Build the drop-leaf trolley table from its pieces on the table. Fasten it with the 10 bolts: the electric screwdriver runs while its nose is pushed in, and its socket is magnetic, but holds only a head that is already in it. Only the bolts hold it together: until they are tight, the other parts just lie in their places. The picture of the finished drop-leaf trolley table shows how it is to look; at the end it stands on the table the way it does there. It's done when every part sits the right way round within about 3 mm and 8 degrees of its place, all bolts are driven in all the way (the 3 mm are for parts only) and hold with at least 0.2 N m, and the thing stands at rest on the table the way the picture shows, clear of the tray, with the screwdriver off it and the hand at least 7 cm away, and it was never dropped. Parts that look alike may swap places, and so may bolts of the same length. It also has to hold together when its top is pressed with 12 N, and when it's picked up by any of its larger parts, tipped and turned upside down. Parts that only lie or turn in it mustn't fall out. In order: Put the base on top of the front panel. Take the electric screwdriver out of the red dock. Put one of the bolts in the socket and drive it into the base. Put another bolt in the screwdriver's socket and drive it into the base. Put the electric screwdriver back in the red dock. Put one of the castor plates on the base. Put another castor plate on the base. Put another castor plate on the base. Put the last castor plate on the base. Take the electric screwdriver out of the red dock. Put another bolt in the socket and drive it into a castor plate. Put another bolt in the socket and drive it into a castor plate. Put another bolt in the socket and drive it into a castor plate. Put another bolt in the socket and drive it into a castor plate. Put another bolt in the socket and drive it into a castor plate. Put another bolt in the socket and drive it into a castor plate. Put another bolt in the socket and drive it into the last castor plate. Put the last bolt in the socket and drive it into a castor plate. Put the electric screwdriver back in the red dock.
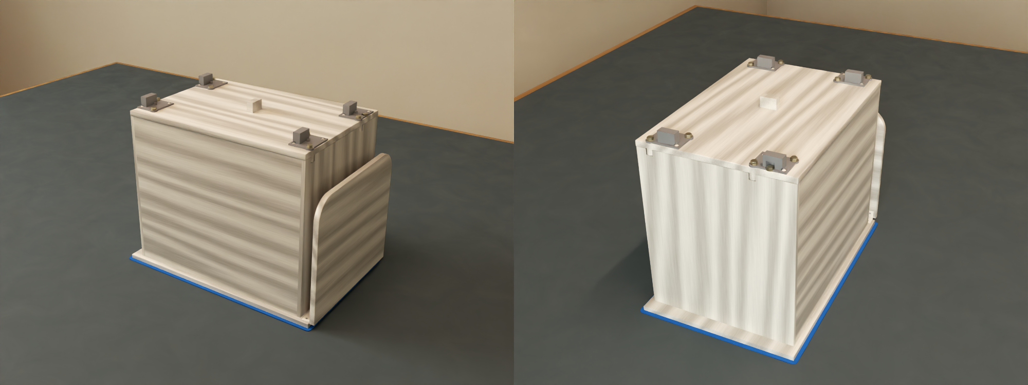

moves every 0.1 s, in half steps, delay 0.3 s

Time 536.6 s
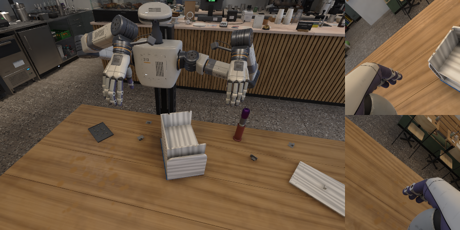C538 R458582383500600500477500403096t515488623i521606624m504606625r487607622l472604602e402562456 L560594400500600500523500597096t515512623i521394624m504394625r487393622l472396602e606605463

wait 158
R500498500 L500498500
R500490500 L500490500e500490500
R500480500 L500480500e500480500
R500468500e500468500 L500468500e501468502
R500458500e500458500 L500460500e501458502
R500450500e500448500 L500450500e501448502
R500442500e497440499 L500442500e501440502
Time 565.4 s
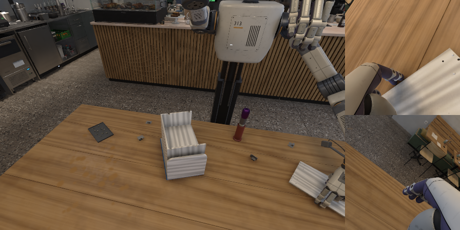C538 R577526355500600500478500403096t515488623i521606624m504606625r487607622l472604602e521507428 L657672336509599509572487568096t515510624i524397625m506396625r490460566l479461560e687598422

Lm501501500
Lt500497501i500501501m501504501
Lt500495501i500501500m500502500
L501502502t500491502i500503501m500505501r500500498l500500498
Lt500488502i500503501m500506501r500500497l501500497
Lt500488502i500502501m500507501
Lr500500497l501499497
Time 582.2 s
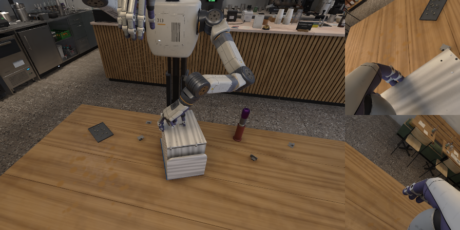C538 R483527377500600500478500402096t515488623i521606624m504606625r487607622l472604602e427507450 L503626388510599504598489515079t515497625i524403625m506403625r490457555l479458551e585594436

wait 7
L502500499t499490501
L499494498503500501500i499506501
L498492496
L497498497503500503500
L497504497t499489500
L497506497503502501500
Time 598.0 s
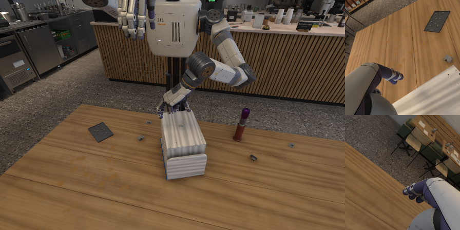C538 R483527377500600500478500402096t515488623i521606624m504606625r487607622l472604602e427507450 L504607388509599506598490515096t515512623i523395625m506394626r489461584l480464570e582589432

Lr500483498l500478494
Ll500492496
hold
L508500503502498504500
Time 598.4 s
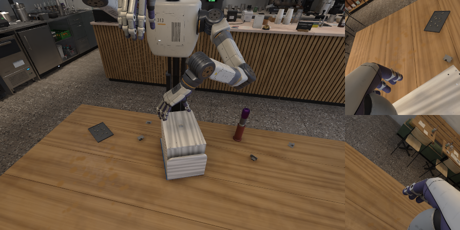C538 R483527377500600500478500402096t515488623i521606624m504606625r487607622l472604602e427507450 L504607388509599506598490515096t515512623i521396625m504393626r488399623l471400605e582589432

L523500508504494509500l500499499
L543500514506488515500
L559500521509482520500
L571500524511478526500l501500500
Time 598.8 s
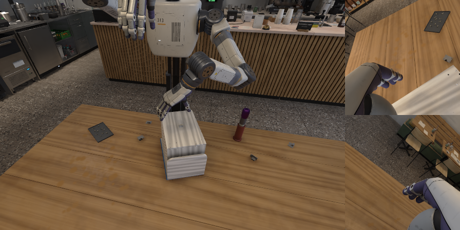C538 R483527377500600500478500402096t515488623i521606624m504606625r487607622l472604602e427507450 L505607389508599507598491516096t515512623i521396625m504393626r488394622l471396602e585590433

L581502526512476528500l501501501
L585502527513476529500
L586502528513476529500l500499500
L584502529513476529500
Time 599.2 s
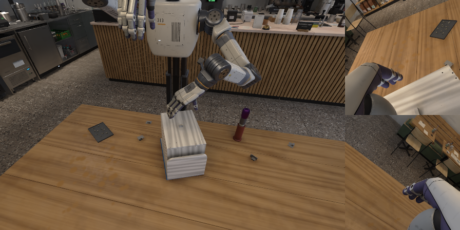C538 R483527377500600500478500402096t515488623i521606624m504606625r487607622l472604602e427507450 L516607393491599513596505528096t515512623i521396625m504393626r488393622l472396602e600593445

L584504529513476529500
L584504529513476531500
L585504531513476531500
L581504531513476529500
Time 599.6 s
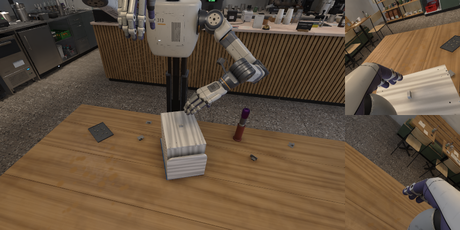C538 R483527377500600500478500402096t515488623i521606624m504606625r487607622l472604602e427507450 L532607399469593517587521545096t515512623i521396625m504393626r488393622l472396603e616594464

L577506528513476529500
L577504528513476529500
L577504528513476529500
L577504528514476529500
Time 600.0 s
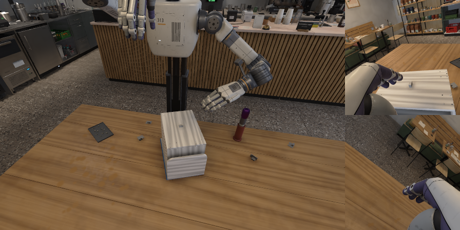C538 R483527377500600500478500402096t515488623i521606624m504606625r487607622l472604602e427507450 L548607405446583517572534561096t515512623i521396625m504393626r488393622l472397603e623595485

L578506530513476531500
L576506531513476531500
L573506530513476529500
L571506528513478529500
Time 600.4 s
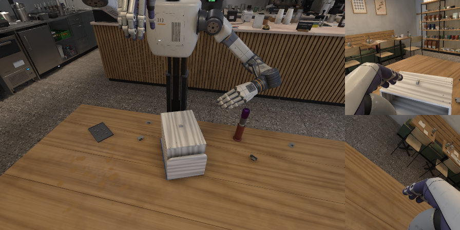C538 R483527377500600500478500402096t515488623i521606624m504606625r487607622l472604602e427507450 L563607410428568513552541575096t515512623i521396625m504393626r488393622l472397603e620600502

L570506527513478529500
L570506527513476531500
L568506527513476531500
L566512528513476529500
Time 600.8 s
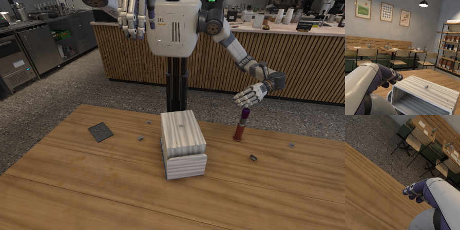C538 R483527377500600500478500402096t515488623i521606624m504606625r487607622l472604602e427507450 L578607416414550504529543585096t515512623i521396625m504393626r488393622l472397603e615604514

L566520528513476529500
L565532529513476531500
L564540527512476532500e473512529
L562550528513476529500
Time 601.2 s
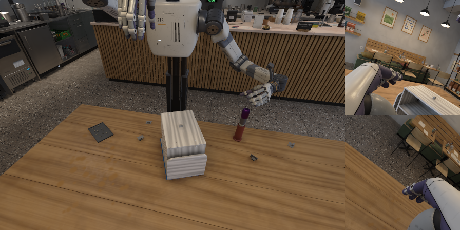C538 R483527377500600500478500402096t515488623i521606624m504606625r487607622l472604602e427507450 L591608421405531492505539592096t515512623i521396625m504393626r488393622l472397603e609607522

L562554528513476529500
L559560527513476529500
L557564526511476530500
L553562523512478528500
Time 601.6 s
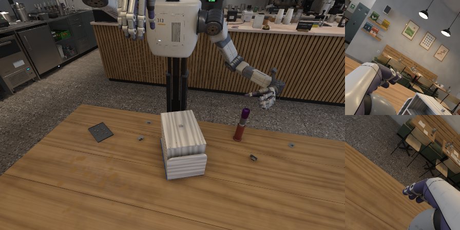C538 R483527377500600500478500402096t515488623i521606624m504606625r487607622l472604602e427507450 L604616426403512477482530594096t515512623i521396625m504393626r488393622l472397603e603609527

L545554518510482524500
L532542514507486517500
L520532511505490511500
L511518506503494507500
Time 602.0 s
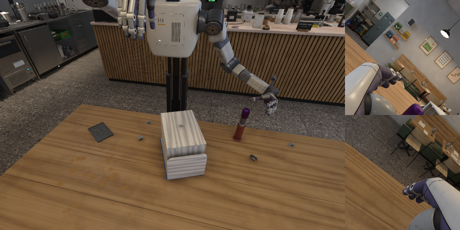C538 R483527377500600500478500402096t515488623i521606624m504606625r487607622l472604602e427507450 L615627430407495462462516591096t515512623i521396625m504393626r488393622l472397603e598613527

hold
hold
L500500500
hold
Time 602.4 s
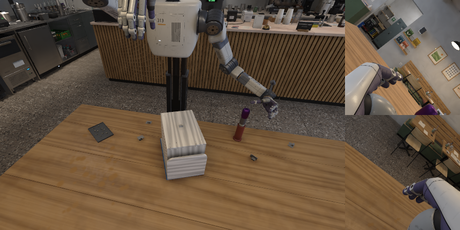C538 R483527377500600500478500402096t515488623i521606624m504606625r487607622l472604602e427507450 L619633432411489457455511589096t515512623i521396625m504393626r488393622l472397603e597614527

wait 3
L494502496
L477506488
L455508476e480508504
L431510466
L417510459
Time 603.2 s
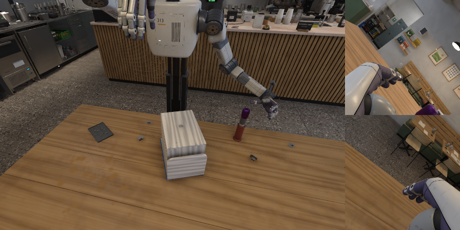C538 R483527377500600500478500402096t515488623i521606624m504606625r487607622l472604602e427507450 L618633431411489457455510589096t515512623i521396625m504393626r488393622l472397603e596614527

L414506456500498500500
L419502458
L428498463
L436496468e477508501
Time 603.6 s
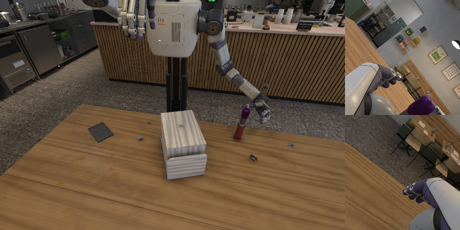C538 R483527377500600500478500402096t515488623i521606624m504606625r487607622l472604602e427507450 L602635423411489456455510589096t515512623i521396625m504393626r488393622l472397603e589618527

L442494471
L448494474
L459494481
L472496486
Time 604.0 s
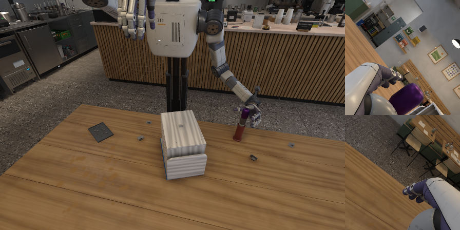C538 R483527377500600500478500402096t515488623i521606624m504606625r487607622l472604602e427507450 L589634417411489456455510589096t515512623i521396625m504393626r488393622l472397603e583620527

L477498488
L483498492
hold
hold
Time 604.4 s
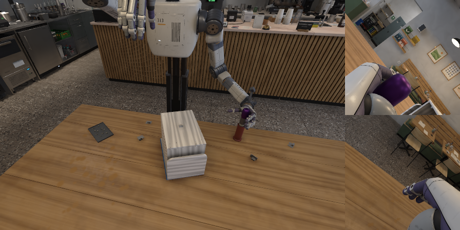C538 R483527377500600500478500402096t515488623i521606624m504606625r487607622l472604602e427507450 L582633413411489456455510589096t515512623i521396625m504393626r488393622l472397603e580621526

hold
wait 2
Lt503493502i500515503m500507500r500501500
Lt509475503i500549493m500534495r500518501l500506503
Lt514443495i499564464m501562468r501557485l502535506
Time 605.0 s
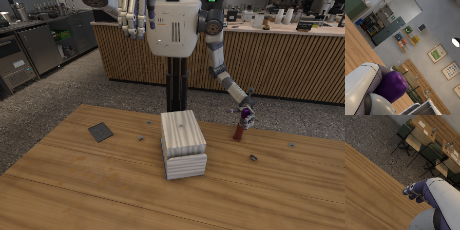C538 R483527377500600500478500402096t515488623i521606624m504606625r487607622l472604602e427507450 L581633413411489456455510589096t515512623i521396625m504393626r488393622l472397603e579621526

Lt515437482i499543437m501556446r502568454l506563486
Lt509449477i500512447m501530447r502546440l506559455
Lt504478485i500495476m500507472r501515456l501530448
Lt502492492i500494487
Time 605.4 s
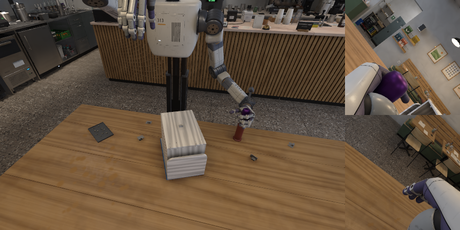C538 R483527377500600500478500402096t515488623i521606624m504606625r487607622l472604602e427507450 L581633413411489456455510589000t529462621i520462591m505454596r489449607l477433608e579621526

Lt501493493i500494485m500500489r501498490l501496485
Lt502491492i501492485m501499488r501497490l500494488
L508492503t500491494i501491483m501498487r501496489l501494487
L508480503t500493495i501490484m501497486r500496489l501493487
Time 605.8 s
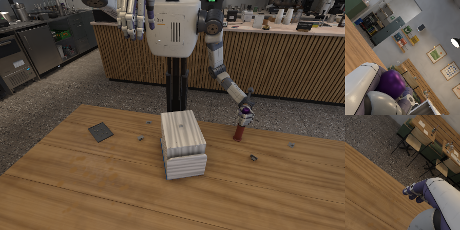C538 R483527376500600500478500402096t515488623i521606624m504606625r487607622l472604602e427507450 L580633412411488456455510589000t534441606i520463576m505462576r490466569l478467566e579622526

L508470503t499492495i502489483m501497485r500495488l501493486
L505464502t499491494m501496484r500494487l501491486
L503452501m501495483r500493487l501491486
L500442500t499493496i501489483m502494483r500492487l501491486
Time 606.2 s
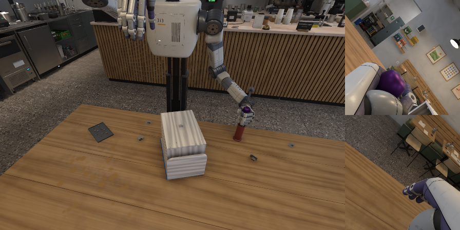C538 R483527376500600500478500402096t515488623i521606624m504606625r487607622l472604602e427507450 L581630412411488456455510589000t535439603i520464575m505463575r490467567l478468564e580621527

L500432500501500497500t499493496m502494483r500492486
L500424500501500497500t499492496i501489482m502494482l501491485e535478522
L499420503
L499424503
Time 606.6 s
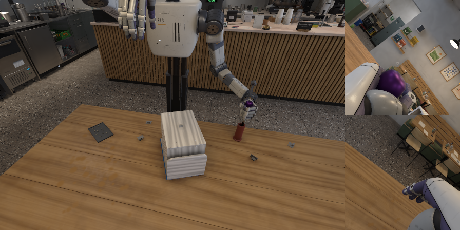C538 R483527377500600500478500402096t515488623i521606624m504606625r487607622l472604602e427507450 L581619413411489456455510589000t535438603i520465574m505464574r491468566l478468563e583619530

L501436502t498491495i501489482m502494482l501491485
L500452500t498490495r500491486
L499472498m502494481
Lt498489494i502490481
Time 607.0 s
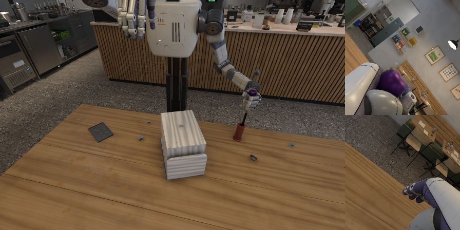C538 R483527377500600500478500402096t515488623i521606624m504606625r487607622l472604602e427507450 L581605413411489456455510589000t535438603i519465574m505464573r491468565l479469563e589615534

Lm502494481
Lt498488492m502494480
Lt498487492l502491485
Lt498487491
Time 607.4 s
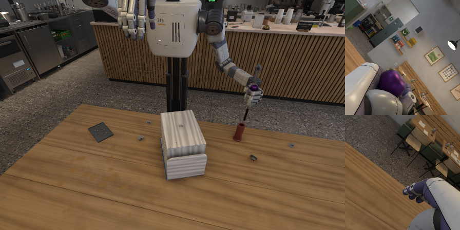C538 R483527377500600500478500402096t515488623i521606624m504606625r487607622l472604602e427507450 L581601413411489456455510589000t535438604i520465574m505465573r491468565l479469562e591614534

hold
Lt497487491
Li501490481
Lm503494480
Lr500491487
Lm503494479
Lt497488492i501490480
Ll502490486
hold
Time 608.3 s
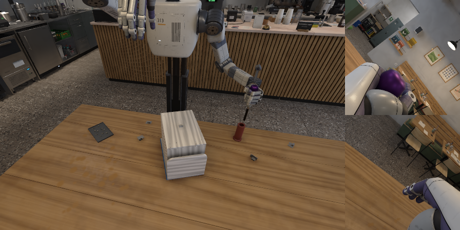C538 R483527377500600500478500402096t515488623i521606624m504606625r487607622l472604602e427507450 L581601413411489456455510589000t535437603i519466573m506465572r491468565l480469562e591614534

Lt497488493
hold
Ri499500500m500496500 Lm502494479
Ri497500500m500476497r500484501l500495502
Ri496500500m501449480r500456492l502471507
Ri495500500m502445456r502438465l506442491 Li502490480l501490486
Rm502465456r503452448l507441463
Rm501488473r502478457l504466455
Rm501497492l501492466
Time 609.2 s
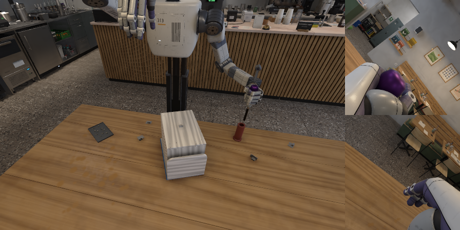C538 R483527377500600500478500402083t515488623i518605624m505567615r487575619l473586608e427507450 L581601413411489456455510589000t535438604i519466573m505465572r491468565l480469562e591614534

Rm500499495r500500495l500502487 Lt498488493
Rr500500498l501500496 Ll500491487
Rr500500498l501500498
Rr500500498
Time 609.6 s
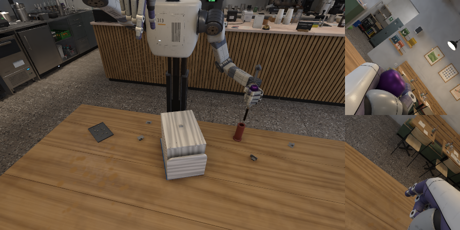C538 R483527377500600500478500402072t515488623i515605624m506544578r490540570l478538563e427507450 L581601413411489456455510589000t535438604i520466573m505465572r491468565l480469562e591614534

Rr500500498 Lm502494478l500491487
Lt497488492
hold
Rr500501499
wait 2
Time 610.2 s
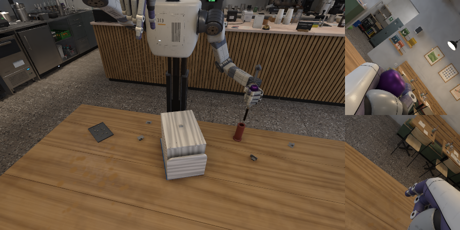C538 R483527377500600500478500402072t515488623i515605624m506544574r490540566l479539559e427507450 L581601413411489456455510589000t535438604i520466573m505466572r491469565l479470562e591614534

hold
R498500501t500508502i500486502 L498498501
R493504503502504495500t500512501i500483498 L493496503498504496500
R488510507503508488500t500511501i500485496 L485494506495508493500
R479518511504514479500t500510498i500487485 L475492508492512492500e504500494
R472522512504518474500t500509493i501488485 L470490511491516493500
R468526516506520469500t500512486i501489488 L463488511487518490500t497489493l500491488
R467528519507522466500t500511484i501490495 L460486513486520488500
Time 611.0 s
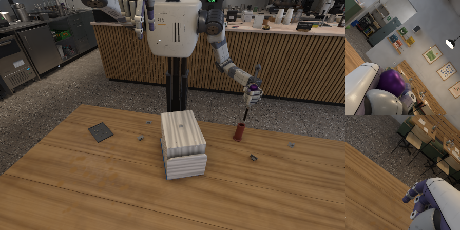C538 R482528378505600501474503403051t515500624i515587621m506544574r490540566l479539559e423509450 L579601414409490459458513590000t535438604i520466573m505466572r491469565l479470562e591614533

R467530519509522466500t501512488i501490499 L456486514485522489500
R467530519510524467500t501512494i501488500 L454486515485524489500m503493479e510502483
R468532518511524469500t501511498i501489500 L452488516485524489500
R468532518511526469500t501510499i501495500 L453488518484524487500t498489494
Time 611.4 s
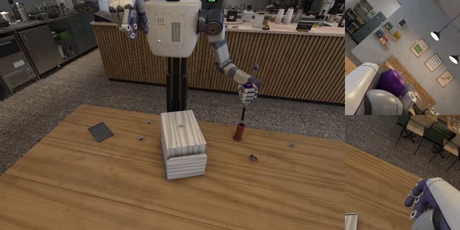C538 R477533381527596503462513408029t516514610i517572607m506544574r490540566l479539559e411516452 L571599416404493472471524593000t535438603i520466573m505466572r491469565l478470562e591615531

R467532519513526469500t501507500i501496500 L453490518484524487500
R466532521513526469500t501507500 L452492516484524487500
R467532520511526469500t500503501i500499500 L452494516484524487500i501490480
R467534520512526471500t500502498i501493497m500500499r500500498l500500499 L454496515484522487500e513502475
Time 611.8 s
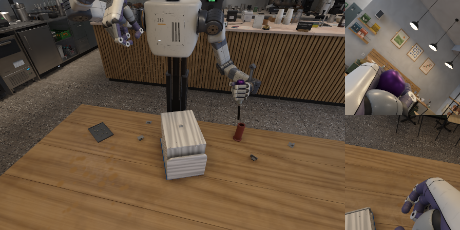C538 R471539384548588503451529417010t517527606i518561608m506543574r490540566l479539559e401524455 L562597420401498488488535593000t535438604i520466573m506466572r491469565l478470562e592616527

R467532520513526470500t501509495i502487493m500500497r500500497l500500498 L454496515484522487500
R469532520514526472500t502513492i503485491r500500497l501500497 L454496515484524487500
R469532520514528472500t500496502i499506503m500500499r500500499l501500500 L452494516484524487500t498488492
R469532520514528472500t499497502m500500502r500500502l500500502 L454492515484524487500m502493479
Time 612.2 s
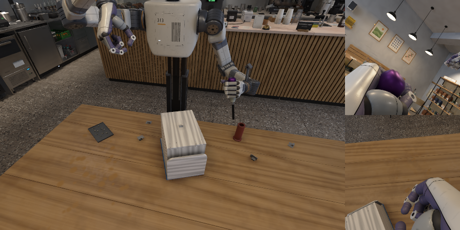C538 R465546388565576499445546430002t518533606i519557606m506543574r490540565l479539559e391532461 L552596424400505504506546589000t535438604i519466573m506466572r491469565l478470562e594617522

R470532521516528471500l500500502 L452494516484524487500l500491487
R470530521517528473500t499500501m500500502r500500502 L452496516484524487500
R470530521516528476500l500500501 L455496517484522487500r499491488
R472532521516528476500 L457494516485522489500
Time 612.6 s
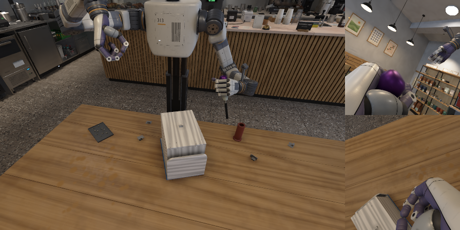C538 R460552392578562491444563446001t518534605i519558607m506543573r490540565l479539559e383540467 L543595428403514520524554580000t535438604i519466573m505466572r491469565l478470562e596617516

R473534523518528475500 L455494517484524487500t499489493e513500460
R473534523518528475500 L452496516484524487500
R470532521518530475500 L452498516482522488500
R470532521518530475500 L452500516482522488500
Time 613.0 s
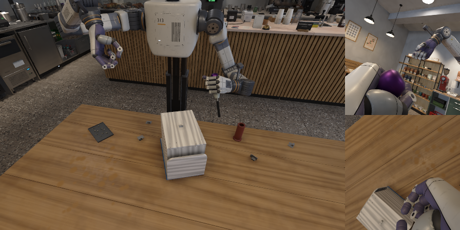C538 R454557396585549481448578465002t517535606i518560608m506543574r490540566l479539560e377546475 L534595432408524533540560569000t535438604i519466573m505466572r491469565l478470562e598618508

R471532523518530477500 L452502516482524488500
R473530523519528479500 L453504518484524487500
R473530523518528477500 L452506516484522487500r500490488l500491488
R473532523518530477500 L453508518484522487500t498489493
